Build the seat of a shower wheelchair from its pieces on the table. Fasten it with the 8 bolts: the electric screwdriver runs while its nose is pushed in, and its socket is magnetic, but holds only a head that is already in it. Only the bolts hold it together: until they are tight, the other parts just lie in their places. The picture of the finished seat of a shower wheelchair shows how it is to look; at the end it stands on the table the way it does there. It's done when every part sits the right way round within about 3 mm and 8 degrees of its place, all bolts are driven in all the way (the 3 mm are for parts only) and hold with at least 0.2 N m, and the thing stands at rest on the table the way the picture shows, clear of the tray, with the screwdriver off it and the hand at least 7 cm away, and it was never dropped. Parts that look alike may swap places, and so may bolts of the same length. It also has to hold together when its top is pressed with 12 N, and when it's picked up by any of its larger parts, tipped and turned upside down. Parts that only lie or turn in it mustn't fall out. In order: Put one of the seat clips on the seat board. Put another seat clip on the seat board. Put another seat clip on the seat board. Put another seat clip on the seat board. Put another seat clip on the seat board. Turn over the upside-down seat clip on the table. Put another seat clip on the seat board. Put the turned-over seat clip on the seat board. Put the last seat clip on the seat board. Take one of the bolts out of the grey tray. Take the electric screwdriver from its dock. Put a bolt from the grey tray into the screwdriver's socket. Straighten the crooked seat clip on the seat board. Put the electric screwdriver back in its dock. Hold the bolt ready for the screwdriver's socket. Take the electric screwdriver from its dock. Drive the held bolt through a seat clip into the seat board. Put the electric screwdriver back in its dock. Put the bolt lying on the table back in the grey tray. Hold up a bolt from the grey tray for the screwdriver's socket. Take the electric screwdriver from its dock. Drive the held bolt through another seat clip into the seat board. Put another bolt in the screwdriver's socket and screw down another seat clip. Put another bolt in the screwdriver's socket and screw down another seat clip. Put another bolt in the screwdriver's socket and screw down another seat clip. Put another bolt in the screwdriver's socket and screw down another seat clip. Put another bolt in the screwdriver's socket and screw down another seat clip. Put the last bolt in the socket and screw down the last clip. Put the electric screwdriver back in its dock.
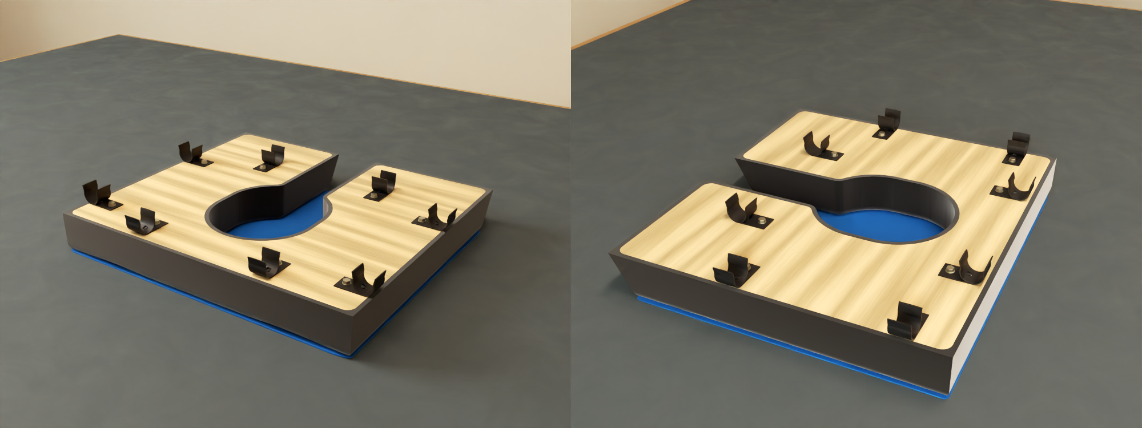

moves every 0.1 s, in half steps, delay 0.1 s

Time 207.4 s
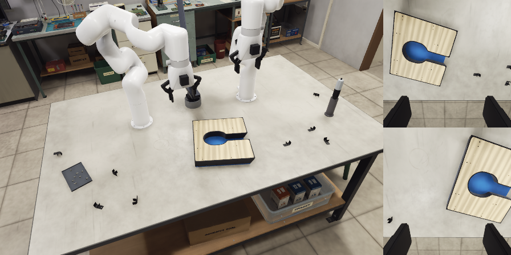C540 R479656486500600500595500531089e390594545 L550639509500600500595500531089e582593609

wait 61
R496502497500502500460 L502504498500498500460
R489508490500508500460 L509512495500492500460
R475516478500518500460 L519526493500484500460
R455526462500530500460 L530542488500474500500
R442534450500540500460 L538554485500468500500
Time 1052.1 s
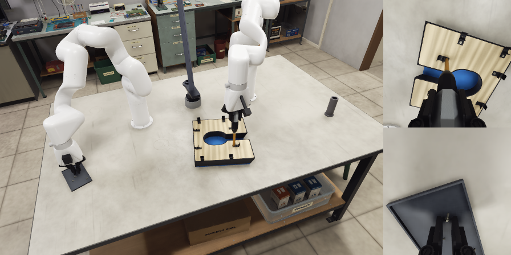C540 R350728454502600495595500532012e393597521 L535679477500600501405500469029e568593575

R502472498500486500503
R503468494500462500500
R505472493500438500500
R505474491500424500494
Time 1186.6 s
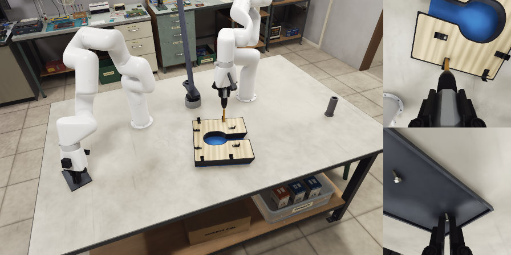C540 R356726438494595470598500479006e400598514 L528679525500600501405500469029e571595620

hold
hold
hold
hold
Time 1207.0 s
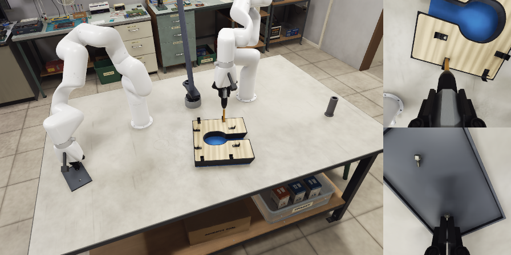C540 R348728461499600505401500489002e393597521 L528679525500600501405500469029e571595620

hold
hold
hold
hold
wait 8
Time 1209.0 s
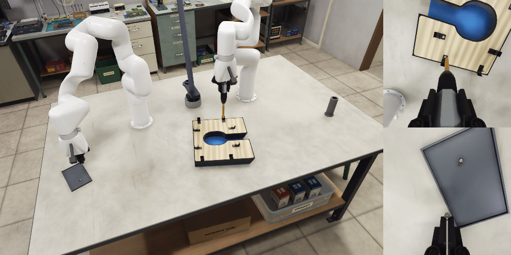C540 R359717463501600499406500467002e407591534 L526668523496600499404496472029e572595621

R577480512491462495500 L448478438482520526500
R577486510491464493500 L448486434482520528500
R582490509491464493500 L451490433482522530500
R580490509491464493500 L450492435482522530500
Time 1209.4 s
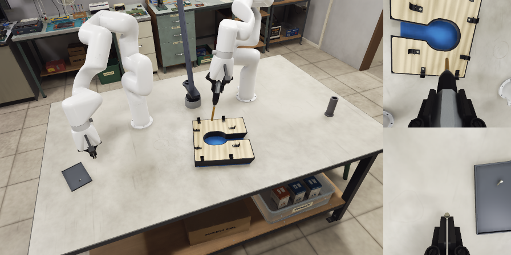C540 R375713465506600492418500443002e417591543 L516664511478597490404477487029e572593614

R580492509491462491500 L453494433482522530500
R578496509491462489500 L452500435484522530500
R582500509491462489500 L454502437486524530500
R584500509493464489500 L456502439488524529500
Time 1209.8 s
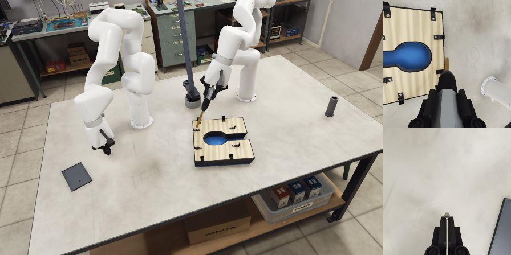C540 R392711467514598488436500423002e421591552 L506664498457589485410457506029e571591602

R586498508493464489500e508504527 L453502441488524529500
R584496505494464487500 L449508443488524531500
R582496507494464487500 L448518449490522529500
R583500511496464487500 L454530451493520523500
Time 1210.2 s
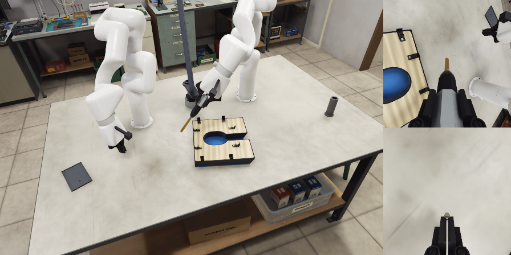C540 R409711468524596489457500410002e421592557 L496666486438577488422442524029e567591588

R585500512496462487500 L461534462496514518500
R585502512498462488500 L470530480497506510500
R583500511500464488500 L481516493
R585498512500464486500 L490506499
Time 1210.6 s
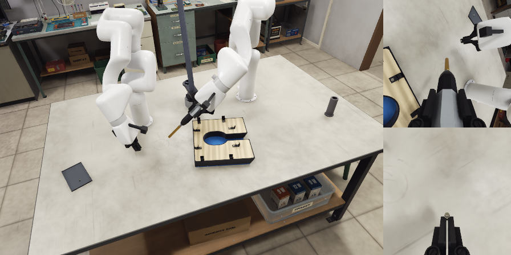C540 R426711471534594494483500401002e419592558 L488672480430571492431435532029e563593579

R581492511500466488500
R573490514500468488500
R555490511499474490500
R537492509501482492500
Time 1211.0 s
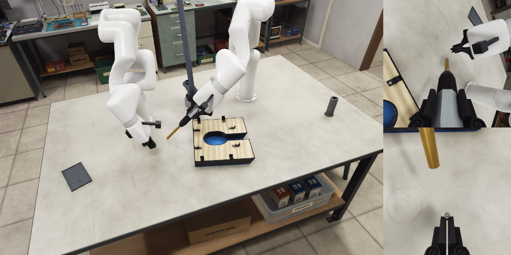C540 R443709474543590504509500400002e417592556 L488673480430571491431435532029e563593578

R522494505501490496500e506500497 L500498500
hold
hold
hold
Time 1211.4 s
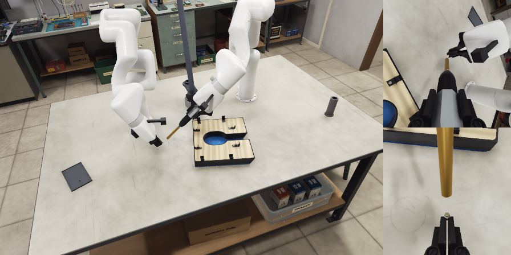C540 R446709474544589506513500401002e418592556 L488673480430571491431435532029e563593578

R500500500
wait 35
L496502499
L486506498
L478514497
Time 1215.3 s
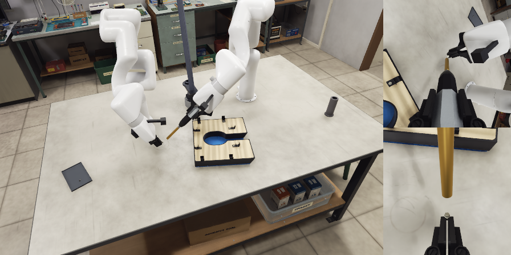C540 R446709474544590506513500401002e418592556 L487673480430571491431435532029e563593578

L474518497
L478518495
L486510498
L492504499
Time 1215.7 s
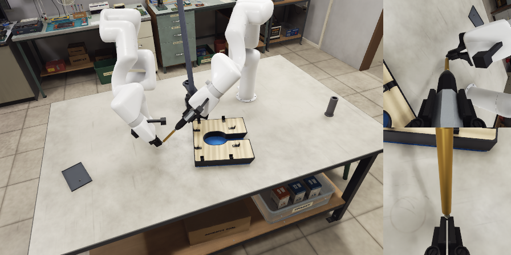C540 R446709474544590506513500401002e418592556 L482677479430571492431435532029e560594575

L496500499
L496502501
R500498500 L496502499
L496502499
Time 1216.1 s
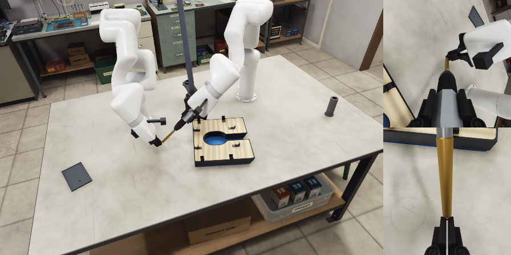C540 R446709474544590506513500401002e418592556 L482677479430571491431435532029e560594574

hold
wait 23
L498502502502498500500
L496502501512488502500
L496500499525474505500
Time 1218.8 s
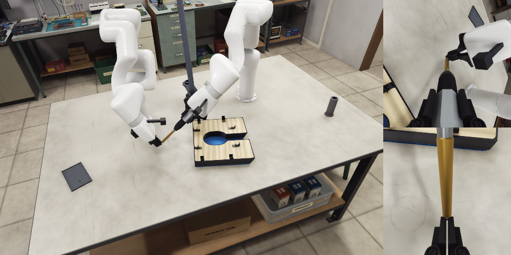C540 R446709474544590506513500401002e418592556 L481677479430571491430435531029e560594574

L498500500541458508500
L498500500551448509500
L496500501557440508500
L496500499559438510500
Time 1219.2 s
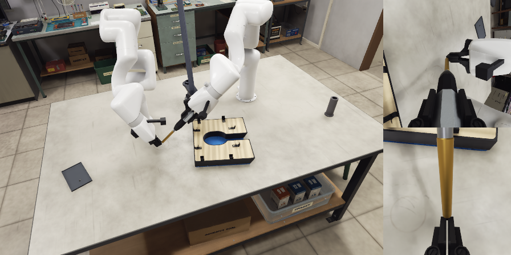C540 R446709474544590506513500401002e418592556 L481677479430571491430429488029e560594574

R500500500 L498500500557442510500
L500500500551448509500
L498498500538462505500
L498498500524476503500
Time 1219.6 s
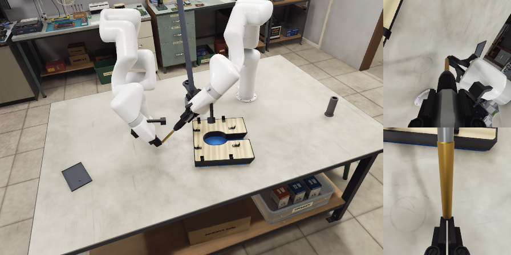C540 R446709474544590506513500401002e418592556 L481677479430570491449441437029e560594574

hold
L500500502504496503500
hold
hold
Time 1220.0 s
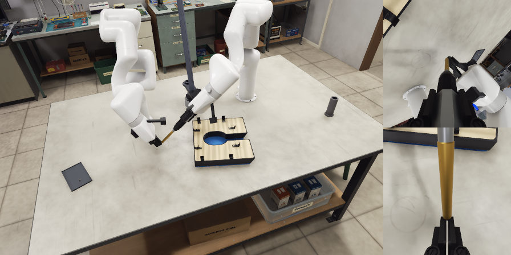C540 R446709474544590506513500401002e418592556 L481677479430570491455446429029e560594574

hold
hold
hold
hold
L500500500
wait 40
R500500500500500500514
R500500500500500500503
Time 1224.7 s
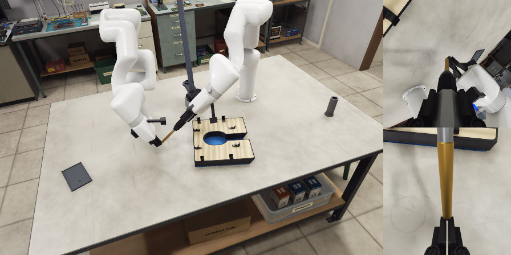C540 R446709474544590506513500401002e418592556 L481677479430570491455446429029e560594574

hold
L506490499
L516480498
L525468507498502498500
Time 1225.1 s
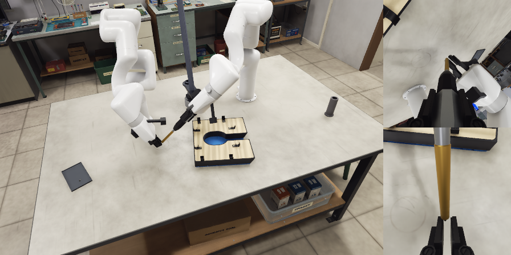C540 R446709474544590506513500401008e418592556 L482677479430570491455446429029e560594575

L530460518499508492500
L524452532500516484500
L517454541499520476500
L509464550498522471500
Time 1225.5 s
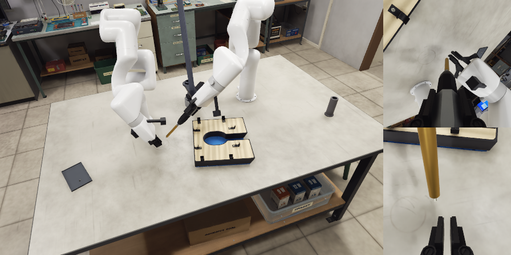C540 R446709474544590506513500401008e418592556 L487669484435576496446450433029e564592582

L506474557498524471500
L510484562498524469500
L511488564498522469500
L509492566496522467500
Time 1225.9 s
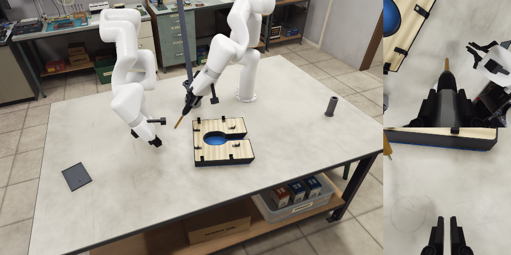C540 R446709474544590506513500401008e418592556 L489664497455589503424464445029e566591588

L509500566496520467500
L511504570494520467500
L512506572494520467500
L512508572492520467500
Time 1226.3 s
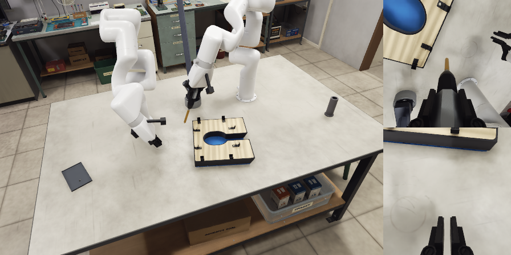C540 R446709474544590506513500401008e418592556 L491665509474596505413479456029e568591594

L511512568492518467500
L510526560494514471500
L508542544497510479500
L508548527498508488500
